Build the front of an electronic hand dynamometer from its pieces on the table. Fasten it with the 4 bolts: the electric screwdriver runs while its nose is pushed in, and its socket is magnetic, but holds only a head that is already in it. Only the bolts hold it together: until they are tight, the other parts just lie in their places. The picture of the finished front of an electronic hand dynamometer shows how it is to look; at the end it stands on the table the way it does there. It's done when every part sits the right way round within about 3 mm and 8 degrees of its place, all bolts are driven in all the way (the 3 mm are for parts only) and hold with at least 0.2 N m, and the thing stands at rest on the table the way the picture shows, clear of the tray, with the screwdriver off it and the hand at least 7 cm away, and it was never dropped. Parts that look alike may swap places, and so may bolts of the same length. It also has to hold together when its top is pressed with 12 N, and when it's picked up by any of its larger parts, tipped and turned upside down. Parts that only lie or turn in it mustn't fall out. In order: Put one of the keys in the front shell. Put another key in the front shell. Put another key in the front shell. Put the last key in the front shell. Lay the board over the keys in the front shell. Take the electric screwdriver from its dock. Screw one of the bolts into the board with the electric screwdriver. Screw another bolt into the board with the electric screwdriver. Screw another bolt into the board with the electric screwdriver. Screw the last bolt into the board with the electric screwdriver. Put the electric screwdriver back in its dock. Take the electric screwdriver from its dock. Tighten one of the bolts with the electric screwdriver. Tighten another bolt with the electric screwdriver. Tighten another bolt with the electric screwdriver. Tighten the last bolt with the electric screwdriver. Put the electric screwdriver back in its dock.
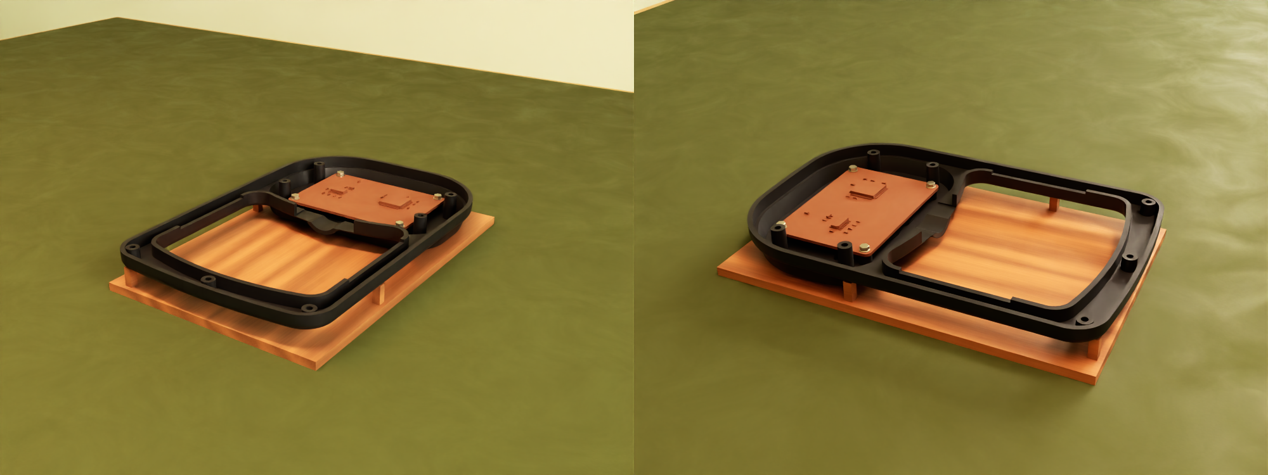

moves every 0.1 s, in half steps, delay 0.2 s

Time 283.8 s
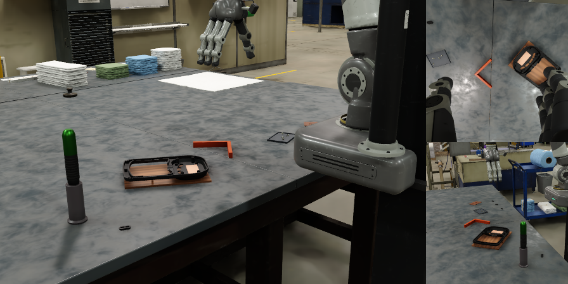C517 R510550627500600499429499430152t500408676i530590678m500590678r470590678e573459554

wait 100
Ri500501500r500501500
Ri500508497r500508497
Ri500517491r500517491
Ri500528483r500528483
Ri500524485r500524485
Ri500518487r500518487
Ri500509492r500509492
hold
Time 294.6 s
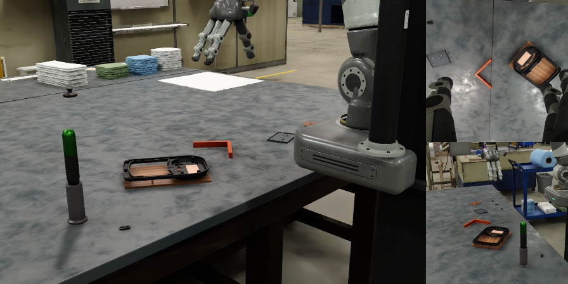C517 R510550627500600499429499430152t500407676i530615665m500590678r470615665e573459554

hold
hold
hold
Rt500502500m500498500
R507506503500508500500t500511500m500489500
R518514508500518500500t500512500m500488500
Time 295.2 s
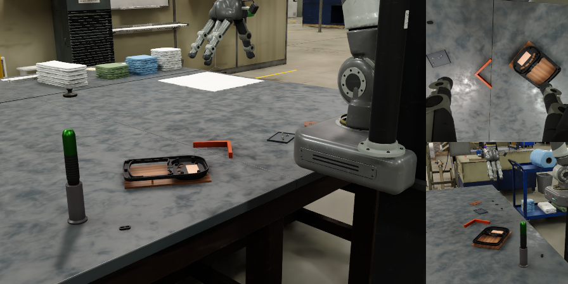C517 R510550627500600499429499430152t500407676i530624657m500590678r470624657e573459554

R532524514500530500500t500511499m500489499
R541534518500540500500t500508499m500490499
R554546521500552500500t500507500m500489500
R565554525502562500500t500507500m500488500
R570556528502566500500t500507500m500488500
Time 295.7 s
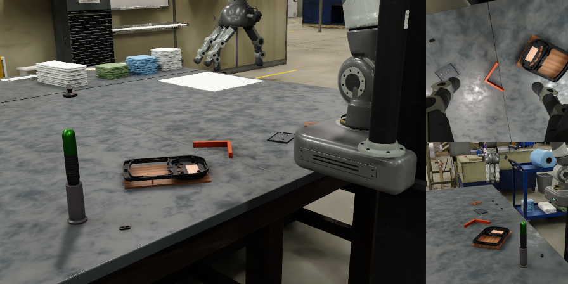C517 R518557631500600499412499452128t500422676i530624657m500573678r470624657e574459555

R569554526500566500500t500507500m500488500
R569552526500566498500t500507500m500488500
R569552526500566498500t500508499m500488500
R569554526502566500500t500509499m500488500
R569554526502566500500t500509500m500488500
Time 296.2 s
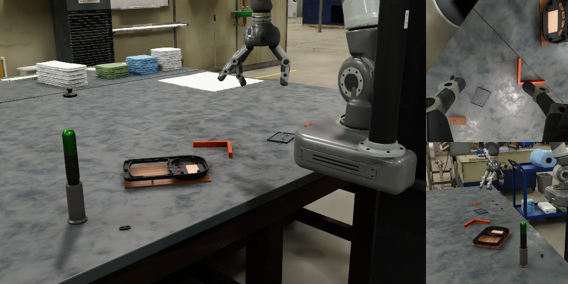C517 R537573638500600499401500515101t500431676i530624657m500556678r470624657e575460558

R569554526500566498500t500509500m500488500
R570554528500566498500t500510500m500488500
R568556530500566500500t500510500m500488500
R570556528500566500500t500510500m500488500
R570556528502566500500t500512500m500488500
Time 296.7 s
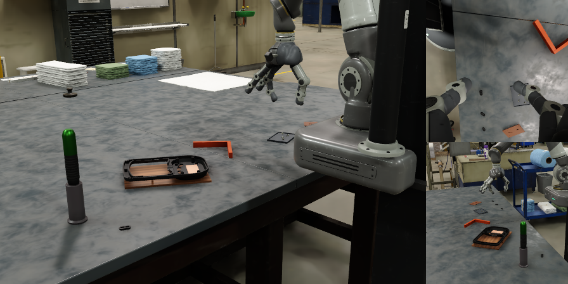C517 R557588646500600499431501572071t500444676i530624657m500538678r470624657e574462566

R568556528502566500500t500512500m500488500
R569556526500566500500t500512500m500488500
R573558527500568498500t500512500m500495500
R571556527500566500500t500512500m500495500
R570554528502564500500t500512500
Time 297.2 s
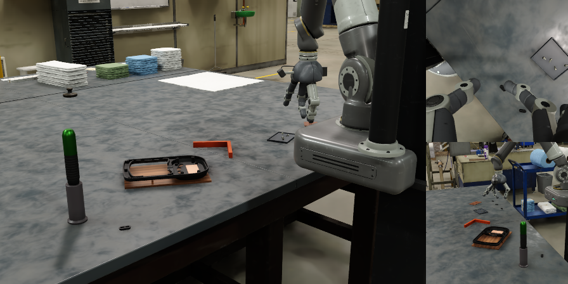C517 R576604653499600498489502599039t500459676i530624657m500521678r470624657e573468580

R563550525502558500500t500512500
R552548521500548500500t500512500
R538542516500538500500t500504499i500499501m500493498r500499501
R525534513502526500500t500509496i500497503m500482493r500497503
R515524505502516500500t500514494i500494505m500475489r500494505
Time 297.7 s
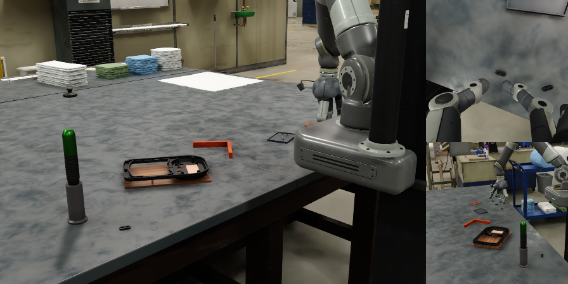C517 R593619660498600497543503590019t500475676i530624657m500518678r470624657e573478595

R506514501t500511496i500492506m500484493r500492506
Rt500499502i500503498m500514505r500503498
Ri500505496r500505496
Rt500498503
hold
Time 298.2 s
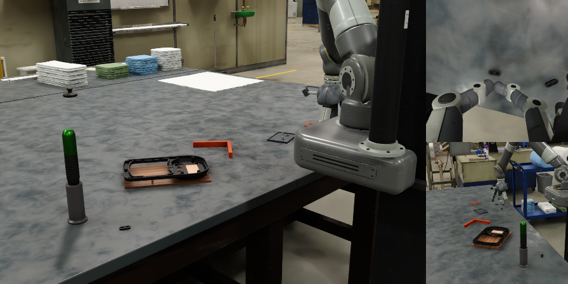C517 R596624661498600498553503585001t500482674i530621660m500507674r470621660e574482599

R500500500t500500501i500501499r500501499
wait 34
R498504500500502500500
R496508499500506500500
R494512499500508500500
R492516500500508500500
